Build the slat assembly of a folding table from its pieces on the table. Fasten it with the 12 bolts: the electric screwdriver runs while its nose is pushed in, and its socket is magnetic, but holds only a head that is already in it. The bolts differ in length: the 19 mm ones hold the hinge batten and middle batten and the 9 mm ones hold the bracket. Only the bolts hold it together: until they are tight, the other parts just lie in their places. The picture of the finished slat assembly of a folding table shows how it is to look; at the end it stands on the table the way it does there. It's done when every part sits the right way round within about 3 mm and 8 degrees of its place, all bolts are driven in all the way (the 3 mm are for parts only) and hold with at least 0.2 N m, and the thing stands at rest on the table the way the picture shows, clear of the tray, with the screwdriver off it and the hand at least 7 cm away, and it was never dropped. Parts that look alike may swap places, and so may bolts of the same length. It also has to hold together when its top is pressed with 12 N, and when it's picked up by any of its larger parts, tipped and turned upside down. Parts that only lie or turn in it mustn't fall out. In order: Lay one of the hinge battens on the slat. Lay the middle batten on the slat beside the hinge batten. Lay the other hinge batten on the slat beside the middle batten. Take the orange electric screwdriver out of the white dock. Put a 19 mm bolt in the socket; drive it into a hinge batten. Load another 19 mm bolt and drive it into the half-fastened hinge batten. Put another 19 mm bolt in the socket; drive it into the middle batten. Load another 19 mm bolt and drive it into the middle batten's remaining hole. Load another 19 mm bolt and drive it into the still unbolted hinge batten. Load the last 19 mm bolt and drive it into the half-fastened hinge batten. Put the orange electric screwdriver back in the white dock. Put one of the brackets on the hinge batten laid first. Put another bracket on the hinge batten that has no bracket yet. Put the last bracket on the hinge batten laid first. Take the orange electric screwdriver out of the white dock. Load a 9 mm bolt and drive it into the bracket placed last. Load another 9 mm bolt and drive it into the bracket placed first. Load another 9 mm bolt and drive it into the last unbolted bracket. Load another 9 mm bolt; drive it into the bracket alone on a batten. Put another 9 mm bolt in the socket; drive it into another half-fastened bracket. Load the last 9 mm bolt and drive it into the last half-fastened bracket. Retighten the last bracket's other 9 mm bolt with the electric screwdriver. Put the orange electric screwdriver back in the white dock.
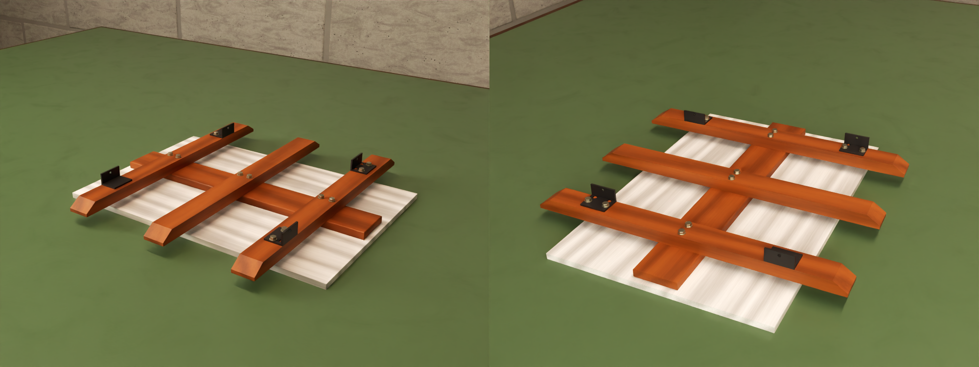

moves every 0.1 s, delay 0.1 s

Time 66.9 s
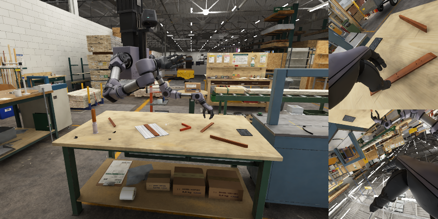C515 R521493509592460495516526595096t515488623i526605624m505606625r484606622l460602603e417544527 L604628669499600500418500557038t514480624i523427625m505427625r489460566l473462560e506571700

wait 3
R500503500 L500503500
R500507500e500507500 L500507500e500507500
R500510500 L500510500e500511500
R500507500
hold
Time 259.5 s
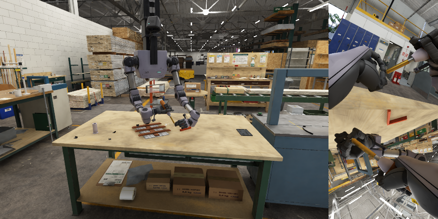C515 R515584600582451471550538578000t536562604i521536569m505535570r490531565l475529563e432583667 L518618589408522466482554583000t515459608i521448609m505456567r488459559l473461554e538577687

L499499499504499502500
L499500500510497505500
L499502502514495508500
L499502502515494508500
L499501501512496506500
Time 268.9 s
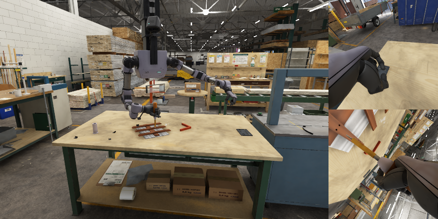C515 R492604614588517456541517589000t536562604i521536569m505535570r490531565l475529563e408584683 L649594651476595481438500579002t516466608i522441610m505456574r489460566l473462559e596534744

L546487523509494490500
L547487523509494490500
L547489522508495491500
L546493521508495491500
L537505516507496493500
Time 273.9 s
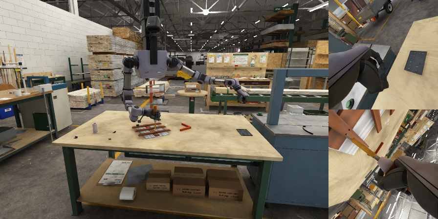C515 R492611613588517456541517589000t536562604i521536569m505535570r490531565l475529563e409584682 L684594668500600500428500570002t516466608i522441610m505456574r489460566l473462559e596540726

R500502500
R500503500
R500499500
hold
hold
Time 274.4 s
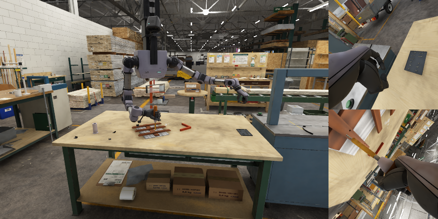C515 R492611613588518456541517589000t536562604i521536569m505535570r490531565l475529563e410584682 L684594668500600500428500570002t516466608i522441610m505456574r489460566l473462559e596540726

R500500500l498510487
hold
hold
hold
hold
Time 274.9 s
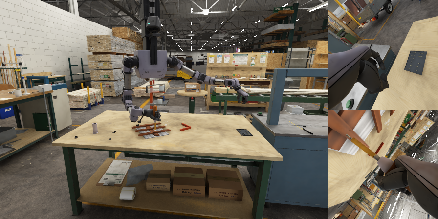C515 R492611613588517456541517589000t536562604i521536569m505535570r490531565l475529563e410584682 L684594668500600500428500570002t516466608i522441610m505456574r489460566l473462559e596540726

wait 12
R500500500
hold
R500501500
hold
hold
R500500501
R501500501
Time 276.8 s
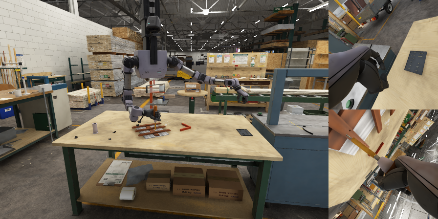C515 R492611613588518456541517589000t536562604i521536569m505535570r490531565l475529563e410584682 L684594668500600500428500570002t516466608i522441610m505456574r489460566l473462559e596540726

R501500502
hold
hold
hold
R499499500
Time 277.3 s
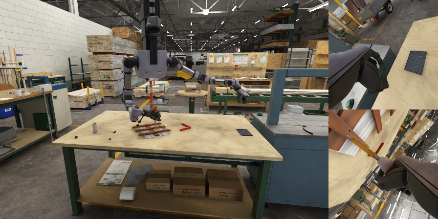C515 R493612613588517456541517589000t536562604i521536569m505535570r489531565l475529563e410585682 L684594668500600500428500570002t516466608i522441610m505456574r489460566l473462559e596540726

R499500499
R500500498
R501500498
R501500499
R500501501
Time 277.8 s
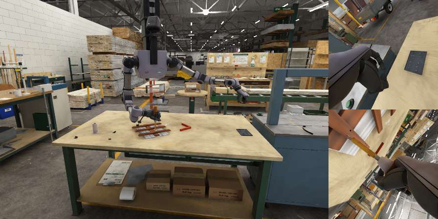C515 R493612613588517456541517589000t536562604i521536569m505535569r489531565l475529563e410585682 L684594668500600500428500570002t516466608i522441610m505456574r489460566l473462559e596540726

hold
R500501500
R500501500
hold
R500501500
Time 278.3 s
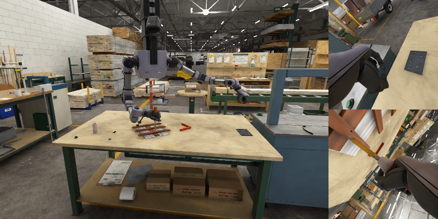C515 R493612613588517456541517589000t536562604i521536569m505535569r489531565l475529563e410585682 L684594668500600500428500570002t516466608i522441610m505456574r489460566l473462559e596540726

hold
Rl498510486
hold
hold
R500500500
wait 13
R500501500
R500503500
R500505500
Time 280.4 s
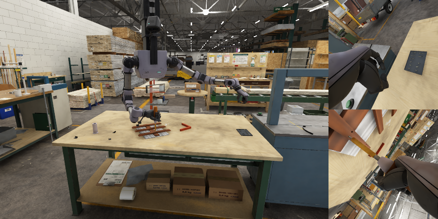C515 R493613613588517456541517589000t536562604i521536569m505535569r489531565l475529563e410585682 L684594668500600500428500570002t516466608i522441610m505456574r489460566l473462559e596540726

R500505500
R500505500
R499505500
hold
R499503501
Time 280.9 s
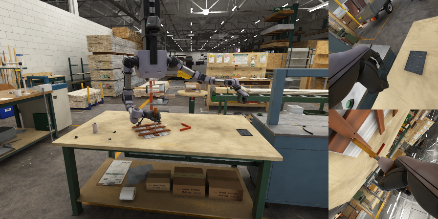C515 R493615613588518456541517589000t536562604i521536569m505535569r489531565l475529563e410585682 L684594668500600500428500570002t516466608i522441610m505456574r489460566l473462559e596540726

R499503501
R499504501
hold
R499504501
hold
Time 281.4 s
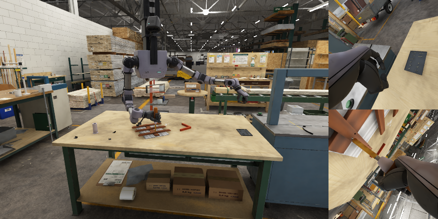C515 R493615613588518456541517590000t536562604i521536569m505535569r489531565l475529563e411585681 L684594668500600500428500570002t516466608i522441610m505456574r489460566l473462559e596540726

R499504502
hold
hold
R499504501
hold
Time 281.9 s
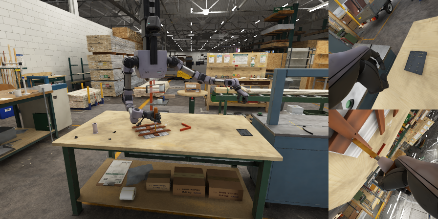C515 R493616613588518456541517590000t536562604i521536569m505535569r489531565l475529563e411585681 L684594668500600500428500570002t516466608i522441610m505456574r489460566l473462559e596540726

hold
R498504502
hold
hold
R499504501
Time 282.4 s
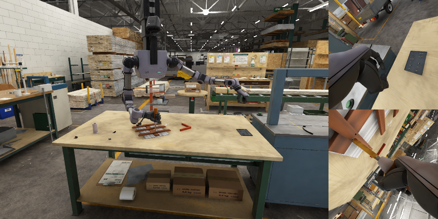C515 R493616613588518456541517590000t536562604i521536569m505535569r489531565l475529563e411585681 L684594668500600500428500570002t516466608i522441610m505456574r489460566l473462559e596540726

hold
hold
R498504502
hold
hold
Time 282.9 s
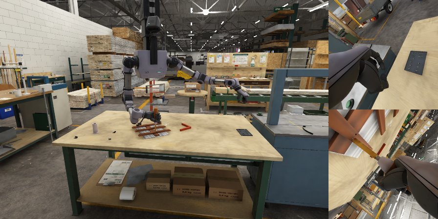C515 R493616613588518456541517590000t536562604i521536569m505535569r489531565l475529562e411585681 L684594668500600500428500570002t516466608i522441610m505456574r489460566l473462559e596540726

hold
R498504501
hold
R499504502
R499504502
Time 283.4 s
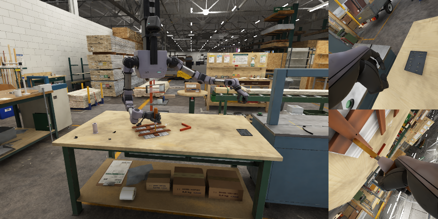C515 R493616613588518456541516590000t536562604i521536569m505535569r489531565l475529562e411585681 L684594668500600500428500570002t516466608i522441610m505456574r489460566l473462559e596540726

hold
R498504501
hold
R498504502
R498504502
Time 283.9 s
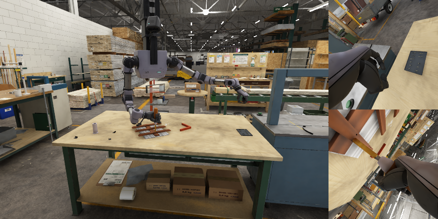C515 R493617613588518456541517590000t536562603i521536569m505535569r489531565l475529562e411585681 L684594668500600500428500570002t516466608i522441610m505456574r489460566l473462559e596540726

hold
R498505501
hold
R498504502r499509486
R498504502
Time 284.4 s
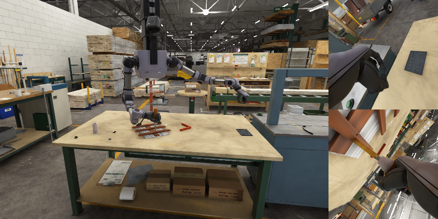C515 R493617613588518456541516590000t536562603i521536569m505535569r489531565l475529562e411585681 L684594668500600500428500570002t516466608i522441610m505456574r489460566l473462559e596540726

hold
hold
hold
R498505502
hold
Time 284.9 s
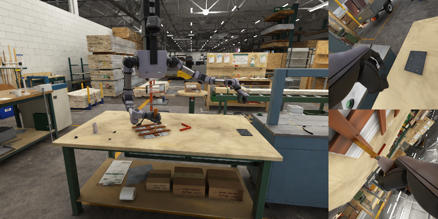C515 R493617613588518456541517589000t536562603i521536569m505535569r489531565l475529562e411585681 L684594668500600500428500570002t516466608i522441610m505456574r489460566l473462559e596540726

hold
Rr499509487
hold
hold
Rl498509486
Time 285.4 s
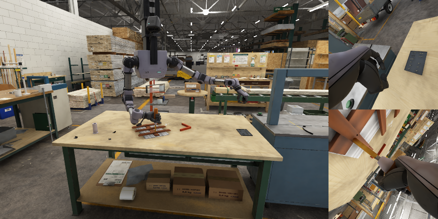C515 R493617613588518456541517590000t536562603i521536569m505535569r489531565l475529563e411585681 L684594668500600500428500570002t516466608i522441610m505456574r489460566l473462559e596540726

hold
hold
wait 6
R497502503498500500500
R497499505496500499500
R496497510492499499500
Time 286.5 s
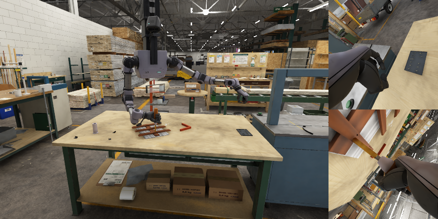C515 R493617613588517456541517589000t536562603i521536569m505535569r489531565l475529562e411585681 L684594668500600500428500570002t516466608i522441610m505456574r489460566l473462559e596540726

R496497515487499499500
R496499519483500499500
R496500522480500499500
R496501523479500499500
R496503521480500499500
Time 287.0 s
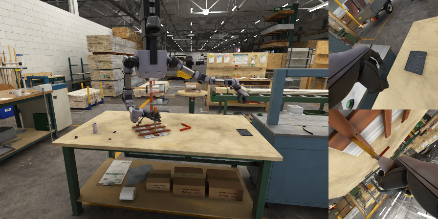C515 R492614620589504454542536583000t536562603i521536569m505535569r489531565l475529562e409584692 L684594668500600500428500570002t516466608i522441610m505456574r489460566l473462559e596540726

R497504519482500499500
R497504514486500499500
R497503509491500500500
R497501505496500500500
R498498503
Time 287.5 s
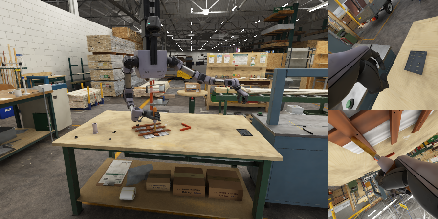C515 R491615628588488455544556571000t536562603i521536569m505535569r489531565l475529562e408581702 L684594668500600500428500570002t516466608i522441610m505456574r489460566l473462559e596540726

R498494504
R498492504
R499495503500500501500
hold
Ri501507487
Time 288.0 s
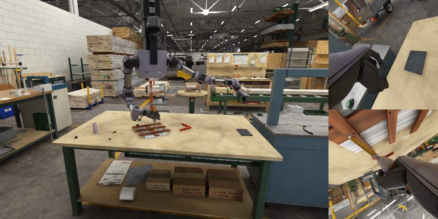C515 R490612630588488455544557570000t536562603i521536569m505535569r489531565l475529562e408580705 L684594668500600500428500570002t516466608i522441610m505456574r489460566l473462559e596540726

hold
Rl498509485
hold
hold
hold
hold
Rm500510488
hold
hold
Rl498509486
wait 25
Rm500510489
hold
hold
R500494499
R501482499
R503469495499498500500
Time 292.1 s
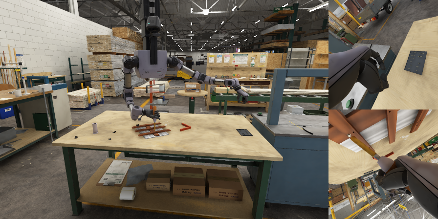C515 R491611630588487455544557570000t536562603i521536569m505535569r489531565l475529562e408580705 L684594668500600500428500570002t516466608i522441610m505456574r489460566l473462559e596540726

R507460487497496497500
R511456479494494495500
R516455474493492494500
R519456472493492493500
R520456471492491492500
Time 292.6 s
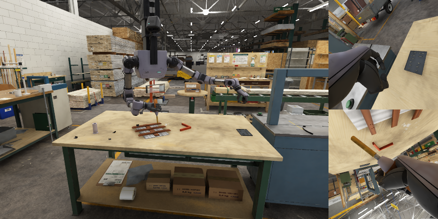C515 R496590622591478465541559569000t536562603i521536569m505535569r489531565l475529562e409583697 L684594668500600500428500570002t516466608i522441610m505456574r489460566l473462559e596540726

R519457472492491493500
R520457471492491493500
R521458471492492493500
R520456470492492493500
R519457471492492493500
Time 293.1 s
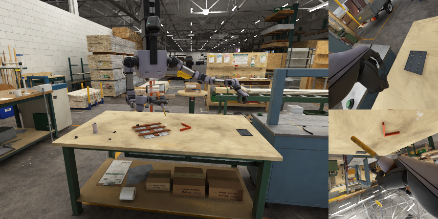C515 R506568608590461483540563566000t536562603i521536569m505535569r489531565l475529562e421585674 L684594668500600500428500570002t516466608i522441610m505456574r489460566l473462559e596540726

R518457471492492493500
R518457472492492493500
R518455472492492494500
R517457474493493494500
R514462477494494495500
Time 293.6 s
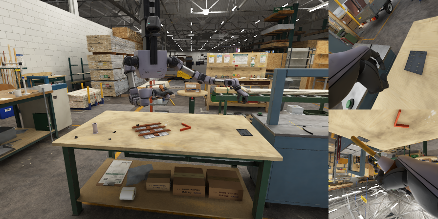C515 R515545595586448503539567563000t536562603i521536569m505535569r489531565l475529562e434578650 L684594668500600500428500570002t516466608i522441610m505456574r489460566l473462559e596540726

R510473483495496496500
R505485491
hold
hold
hold
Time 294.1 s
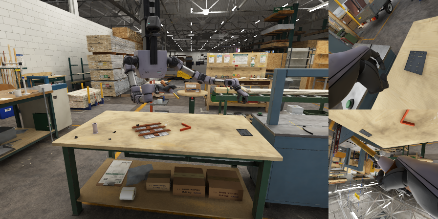C515 R518536589582444510539569561000t536562603i521536569m505535569r489531565l475529562e440571638 L684594668500600500428500570002t516466608i522441610m505456574r489460566l473462559e596540726

hold
R500500500500499501500 B503499496
B513494483
R500499498 B527488465
B536484453
B536484454
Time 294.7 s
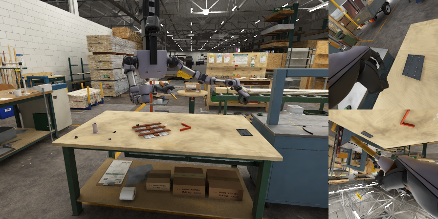C515 R511536579583444505543569559000t536562603i521536569m505535569r489531565l475529562e434571631 L681594648500600500433500574002t516466608i522441610m505456574r489460566l473462559e597540706

B525489468
Rm500511489
hold
hold
hold
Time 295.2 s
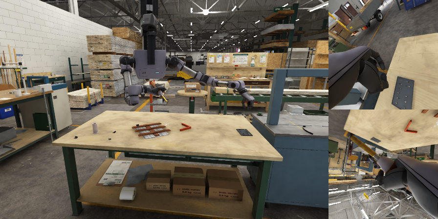C515 R500536566583445499547569556000t536562603i521536569m505535569r489531565l475529562e429571625 L675594622500600501439499579002t516466608i522441610m505456574r489460566l473462559e596540691

hold
hold
hold
hold
hold
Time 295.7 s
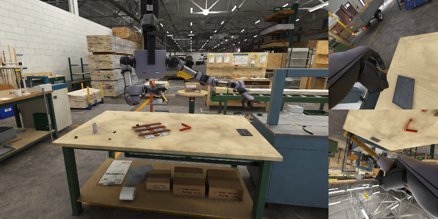C515 R500536567583444499547569556000t536562603i521536569m505535569r489531565l475529562e429571626 L675594623500600500438500579002t516466608i522441610m505456574r489460566l473462559e596540692

Rl498509487
hold
R500501500 L500501500
R500505500e500506500 L500506500e500506500
R500511500e500513500 L500513500e500513500
R500518500e500520499 L500519500e500520500
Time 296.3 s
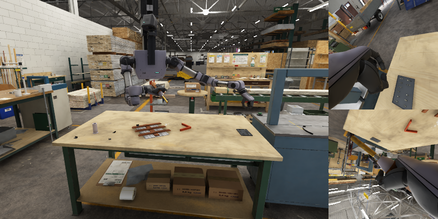C515 R500538567583444499547569555000t536562603i521537569m505535569r489531565l475529562e429572626 L675596623500600500438500579002t516466608i522441610m505456574r489460566l473462559e596541692

R500523500e500524499 L500523500e500524500
R501528499e500529499 L500528499e500529500
R501531499e500533499 L500532500e500533500
R500534500e501538499 L500535500e501537501
R500537500e501543498 L501537500e502541502
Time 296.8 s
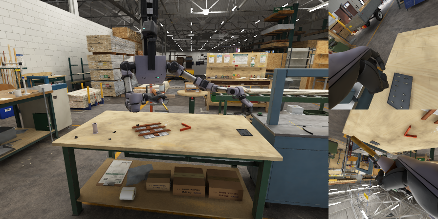C515 R500552567583444499547569555000t536562603i521537569m505535569r489531565l475529562e429584626 L675610623500600500438500579002t516466608i522441610m505456574r489460566l473462559e596553691

R500536500l498509486e501547496 L500536499e503544503
R501535499e502550494 L500537499e504547505
R500532499e503552493 L501534499e506547506
R500528499e503551492 L502529500e508545507
R501524500e503549491 L502523499e509542508
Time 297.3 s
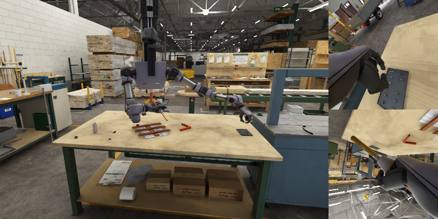C515 R500570567583444499547569555000t536562603i521537569m505535569r489531565l475529562e428597628 L675628623501600500438501579002t516466608i522441610m505456574r489460566l473462559e594568690

R501518500e504545491 L502518499e509537509
R501511500i501507488e504538490 L502512499e509531508
R500504499e503529490 Le508522507
Re503520492 L501501498e506515506
hold
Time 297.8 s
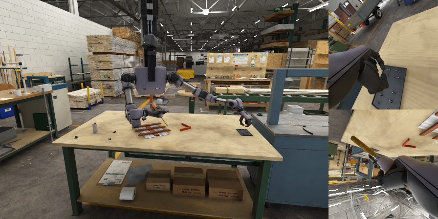C515 R500577567583444499547569556000t536562603i521537569m505535569r489531565l475529562e429609627 L675635623501600500438500579002t516466608i522441610m505456574r489460566l473462559e595579691

hold
hold
hold
L500501500
hold
Rm500510489
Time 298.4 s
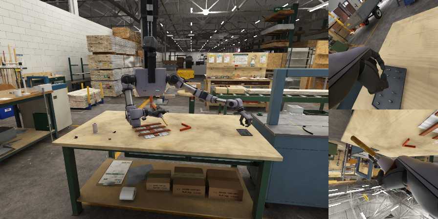C515 R500577567583444499547569556000t536562603i521537569m505535569r489531565l475529562e429612626 L675635622500600500438500579002t516466608i522441610m505456574r489460566l473462559e596581691

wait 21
Ri501507487m500510488
hold
hold
hold
hold
hold
hold
hold
hold
hold
hold
hold
L499506500500499500500
L496519500500498500500
L494531499500497500500
L494536498500497500500
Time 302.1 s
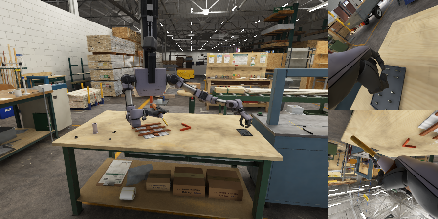C515 R500577567583444499547569556000t536562603i521537569m505535569r489531565l475529562e429612626 L675638622500600500437500578002t516466608i522441610m505456574r489460566l473462559e595583691

Rm500510489 L495531497500497500500
Rr499510488 L498520498
L500510500
R501499500 L501505500
L500504500
